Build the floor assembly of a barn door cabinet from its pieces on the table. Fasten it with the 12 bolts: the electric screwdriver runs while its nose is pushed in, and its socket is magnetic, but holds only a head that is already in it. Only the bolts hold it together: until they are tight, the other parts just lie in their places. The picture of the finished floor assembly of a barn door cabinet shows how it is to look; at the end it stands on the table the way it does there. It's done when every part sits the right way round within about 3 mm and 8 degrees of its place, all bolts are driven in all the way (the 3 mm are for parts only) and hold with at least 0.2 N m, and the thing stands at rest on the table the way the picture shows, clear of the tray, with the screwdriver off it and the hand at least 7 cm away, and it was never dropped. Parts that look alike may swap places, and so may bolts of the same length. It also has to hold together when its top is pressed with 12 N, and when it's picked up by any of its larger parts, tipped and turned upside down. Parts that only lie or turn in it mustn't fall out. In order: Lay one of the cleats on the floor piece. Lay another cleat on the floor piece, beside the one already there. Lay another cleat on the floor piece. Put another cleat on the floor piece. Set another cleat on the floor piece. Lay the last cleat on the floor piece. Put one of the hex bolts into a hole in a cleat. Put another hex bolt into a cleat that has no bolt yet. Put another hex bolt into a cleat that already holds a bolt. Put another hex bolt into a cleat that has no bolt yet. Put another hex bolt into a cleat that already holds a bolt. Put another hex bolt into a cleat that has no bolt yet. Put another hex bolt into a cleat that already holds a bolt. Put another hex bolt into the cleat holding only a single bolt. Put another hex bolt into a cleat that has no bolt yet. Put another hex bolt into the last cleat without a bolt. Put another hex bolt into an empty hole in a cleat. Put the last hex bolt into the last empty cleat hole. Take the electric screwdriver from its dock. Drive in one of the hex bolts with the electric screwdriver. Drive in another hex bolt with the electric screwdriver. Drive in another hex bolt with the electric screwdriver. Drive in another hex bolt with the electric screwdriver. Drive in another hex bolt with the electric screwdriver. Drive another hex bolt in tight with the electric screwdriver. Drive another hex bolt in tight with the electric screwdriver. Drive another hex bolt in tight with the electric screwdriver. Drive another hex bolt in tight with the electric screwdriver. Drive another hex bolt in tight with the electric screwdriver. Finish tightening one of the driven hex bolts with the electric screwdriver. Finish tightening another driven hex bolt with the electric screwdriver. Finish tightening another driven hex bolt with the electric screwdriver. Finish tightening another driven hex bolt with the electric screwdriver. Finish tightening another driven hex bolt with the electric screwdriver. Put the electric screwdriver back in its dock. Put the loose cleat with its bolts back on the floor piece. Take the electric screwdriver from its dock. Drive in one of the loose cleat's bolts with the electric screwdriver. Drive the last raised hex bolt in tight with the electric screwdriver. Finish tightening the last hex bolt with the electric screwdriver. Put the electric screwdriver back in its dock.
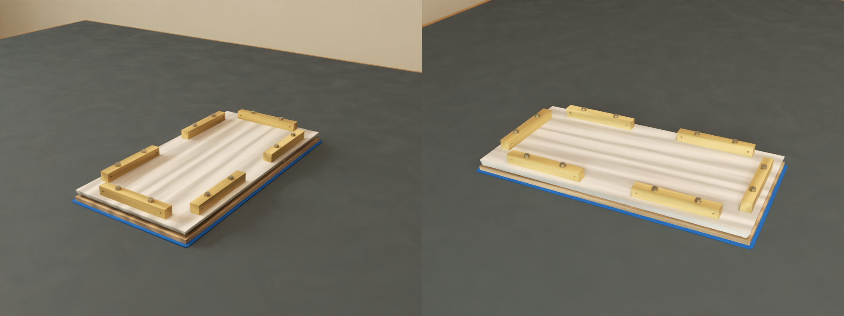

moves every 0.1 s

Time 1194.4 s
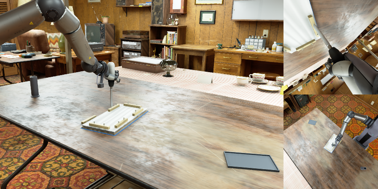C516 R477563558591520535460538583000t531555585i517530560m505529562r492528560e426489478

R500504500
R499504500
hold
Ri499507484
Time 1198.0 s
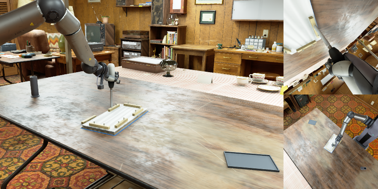C516 R477565558591520535460538583000t531555585i516530560m505529562r492528560e426490478

hold
hold
R500503500
hold
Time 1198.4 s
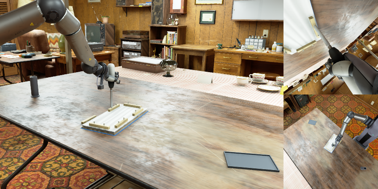C516 R477565558591520535460538583000t531555585i516530560m505529562r492528560e426490478

R500504500i501507484
hold
hold
hold
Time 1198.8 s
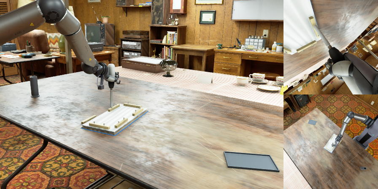C516 R477565558591521535460538583000t531555585i517530560m505529562r492528560e426491478

hold
hold
Ri500507484
Rt497508495
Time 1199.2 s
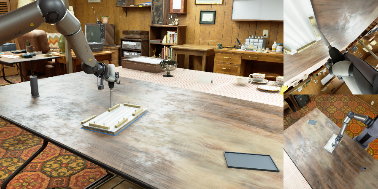C516 R477565558591521535460538583000t531555585i517530560m505529562r492528560e426491478

hold
hold
hold
hold
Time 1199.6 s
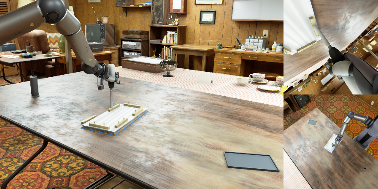C516 R477565558591521535460538583000t531555585i517530560m505529562r492528560e426491478

hold
hold
hold
hold
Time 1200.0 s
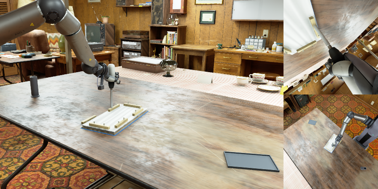C516 R477565558591521535460538583000t531555585i517530560m505529562r492528560e426491478

hold
hold
hold
hold
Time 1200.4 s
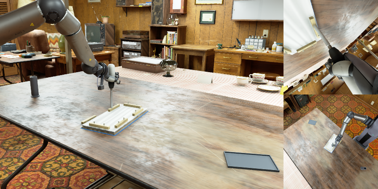C516 R477565558591521535460538583000t531555585i517530560m505529562r492528560e426491478

hold
Rt498507495
hold
hold
Rt498507496
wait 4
Ri499508485
hold
hold
Rm501507479
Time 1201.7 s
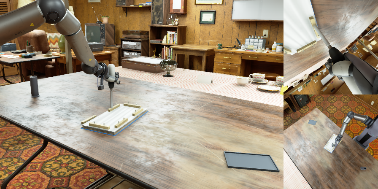C516 R477565558591521535460538583000t531555585i516530560m505529562r492528560e426491478

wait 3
Ri500507485
hold
hold
Rm500507479
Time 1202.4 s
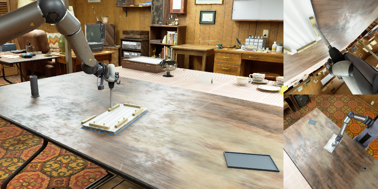C516 R477565558591521535460538583000t531555585i516530560m505529562r492528560e426491478

hold
hold
hold
hold
Rt497507496
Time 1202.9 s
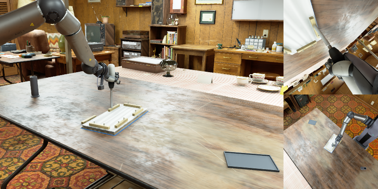C516 R477565558591521535460538583000t531555585i516530560m505529562r492528560e426491478

hold
hold
hold
hold
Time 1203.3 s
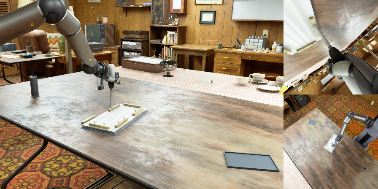C516 R477565558591521535460538583000t530555586i516530560m505529562r492528560e426491478

Ri501507484
hold
hold
hold
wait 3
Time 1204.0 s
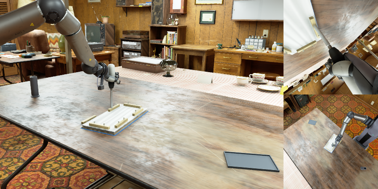C516 R477565558591521535460538583000t531555586i517530560m505529562r492528560e426491478

hold
Rt498507496
R499501501
R499500501i500507485
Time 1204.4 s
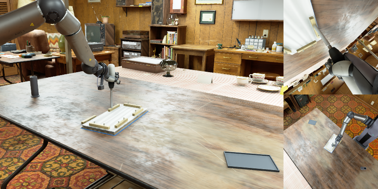C516 R477565558591521535460538583000t531555586i517530560m505529562r492528560e426491478

R500496500
R501492499t498507495
R507489496
R515485493
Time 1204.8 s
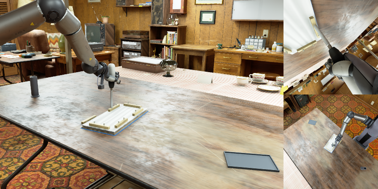C516 R478565558591521535460538583000t531555585i517530560m505529562r492528560e426490478

R526484488
R533489483
R539491481
R542493479
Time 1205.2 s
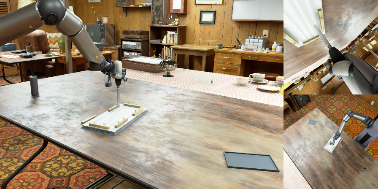C516 R487561554592520535460538583000t531555585i517530560m505529562r492528560e428492471

R542495479
R541497480500500500500
R536498482
R530499483
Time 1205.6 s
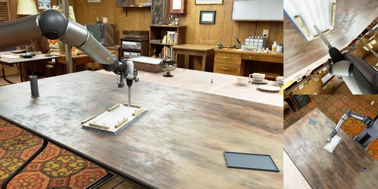C516 R500560548591520536459538583000t531555585i517530560m505528562r492528560e431504462

R521498486
Rt497506497
R504496494
R499497498
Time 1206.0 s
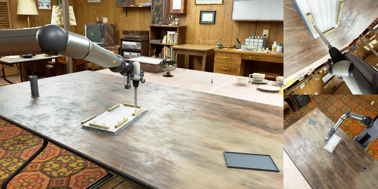C516 R506560544592520535460538583000t531555586i517530560m505528562r492528560e432513456

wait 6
Ri499508485
hold
hold
Rt498506496m500507479
hold
hold
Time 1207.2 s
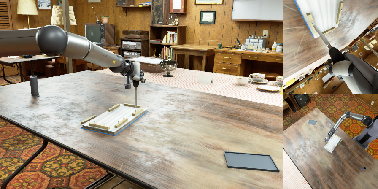C516 R506560544592519535460538583000t531555586i516530560m504528562r492528560e432513456

hold
Ri500507484
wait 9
Ri501507485
hold
hold
hold
hold
hold
R498500501
R498503502499500501500
R498505502i500507485
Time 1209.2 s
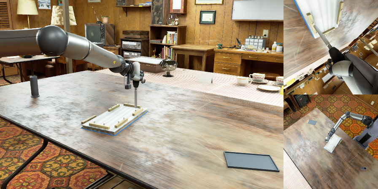C516 R506561545591520535460538583000t531555585i517530560m505528562r492528560e432513456

R498505501
R498503500
R498502500
hold
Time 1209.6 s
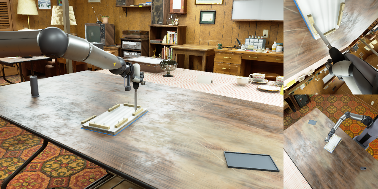C516 R506563545591520535460538583000t531555585i517530560m505528562r492528560e432515457

R498499500
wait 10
R498499500
Rt497505497
R498500500i499508485
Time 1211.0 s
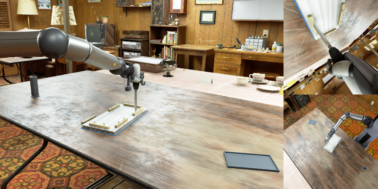C516 R506563545591520535460538583000t531555585i517530560m505528562r492528560e432515457

R498500500
R499501501
R499501501
R499501500
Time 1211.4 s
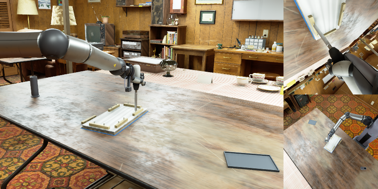C516 R506564545591520535460538583000t530555585i516530560m504528562r492528560e433516457

R499502500
Ri500507485
R499503500m501507479
hold
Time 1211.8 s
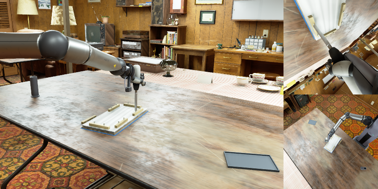C516 R506564545591521535459538583000t530555586i516530560m505528562r492528560e433517457

R499503500
hold
Ri501507485
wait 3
Rm500507479
hold
R499503500t498506497
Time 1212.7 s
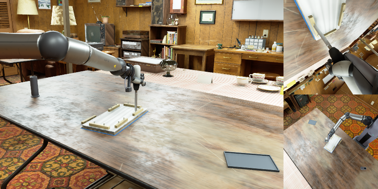C516 R506564545591521535459538583000t530555586i517530560m505528562r492528560e433518457

hold
R499504500
R499505500
Rt498506496
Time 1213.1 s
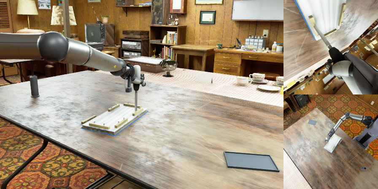C516 R506564545591521535459538583000t531554586i517530560m505528562r492528560e433518457

hold
hold
hold
hold
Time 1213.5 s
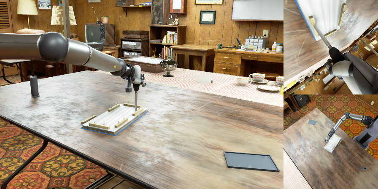C516 R506564545591521535459538583000t531555586i517530560m505528562r492528560e433518457

hold
Rt498506496i500508485
hold
hold
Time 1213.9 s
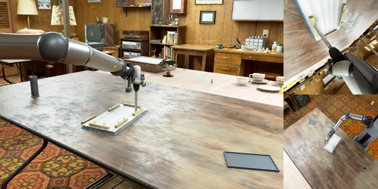C516 R506564545591521535459539583000t531555585i516530560m505528562r492528560e433518457

hold
hold
hold
hold
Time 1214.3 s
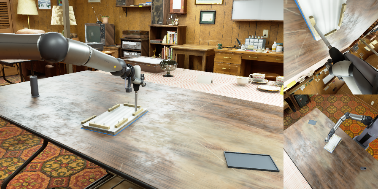C516 R506565545591521535459539583000t531555585i516530560m505528562r492528560e433518457

R499504500
hold
R499505500
hold
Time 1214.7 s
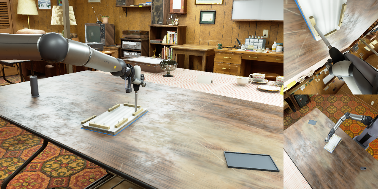C516 R506565545591521535459538583000t531555585i516530560m505528562r492528560e433519457

hold
R499503500
hold
hold
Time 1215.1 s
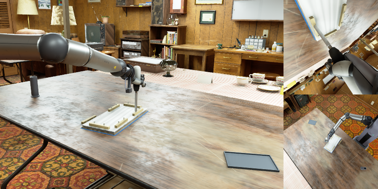C516 R506565545591521535459538583000t531555585i516530560m505528562r492528560e433519457

R499503501
hold
R499504501
Rt497506496
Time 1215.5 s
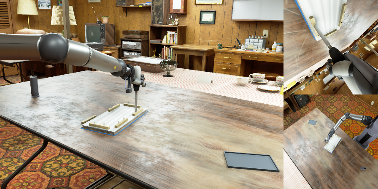C516 R506565545591521535459538583000t531555585i516530560m505528562r492528560e433519457

hold
hold
Rt498506497
R499504500
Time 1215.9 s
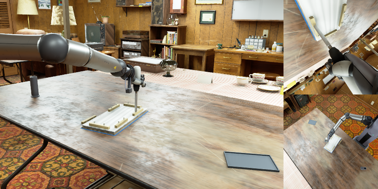C516 R506565545591521535459538583000t531555585i516530560m505528562r492528560e433519457

hold
hold
hold
hold
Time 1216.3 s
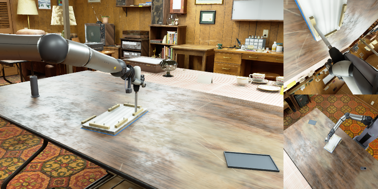C516 R506565545591521535459538583000t531555586i516530560m505528562r492528560e433519457

hold
hold
hold
hold
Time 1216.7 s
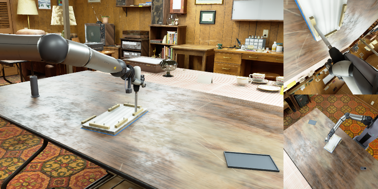C516 R506565545591521535459538583000t531555586i516530560m505528562r492528560e433519457

hold
hold
hold
hold
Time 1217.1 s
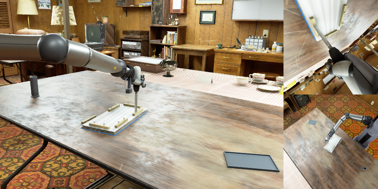C516 R506565545591521535459538583000t531555586i516530560m505528562r492528560e433519457

hold
Rt498507496
hold
hold
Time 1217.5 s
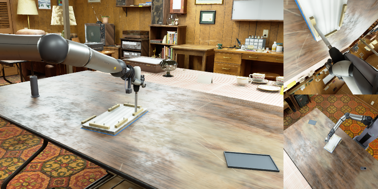C516 R506565545591521535459538583000t531555586i516530560m505528562r492528560e433519457

hold
hold
hold
hold
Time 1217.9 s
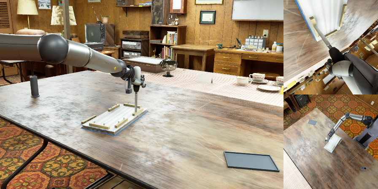C516 R506566545591521535459538583000t531555586i516530560m505528562r492528560e433519457

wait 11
Ri501508485
Rr501506478
hold
hold
hold
Rt497506496
hold
hold
hold
Rr500506478
hold
hold
hold
Ri500508486
hold
hold
R499501501
R499499501
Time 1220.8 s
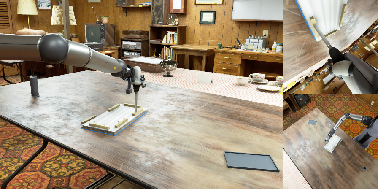C516 R506565545591521535459538583000t531555585i516530560m505528562r492528560e433519457

R498495502
R498491505
R498487514
R498483524
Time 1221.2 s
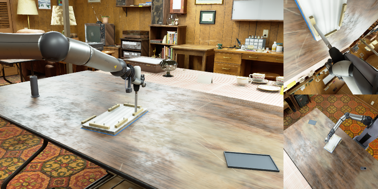C516 R507565545591521535459539583000t531555585i516530560m505528562r492528560e433517458

R497482536
R497488544
R498492547t498505497
R498494547r500506478
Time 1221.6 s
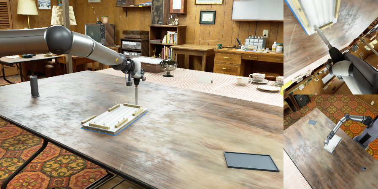C516 R506560558591520535459538583000t531555585i517530560m505528562r492528560e433514469

R497497539
R496498529
R496499517
hold
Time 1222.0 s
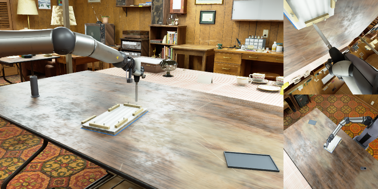C516 R506560568591520535460538583000t531555585i517530560m505528562r492528560e432515479

hold
hold
hold
hold
hold
hold
hold
hold
hold
hold
Rt497505498
hold
hold
hold
hold
hold
Ri500507485
Rt498505496
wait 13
R499500498
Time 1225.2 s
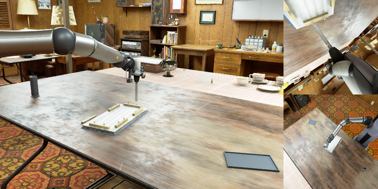C516 R506560569591520535460538583000t531555585i516530560m505528562r492528560e432516480

R500502498500500499500
R500503497
R499503498
R498502499
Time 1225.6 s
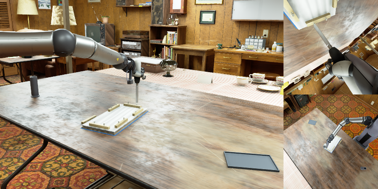C516 R507562569592519535460539583000t531555585i516530560m505528562r492528560e432517480

Rt497505498
hold
hold
hold
hold
hold
Rt498506496
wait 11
R497498500
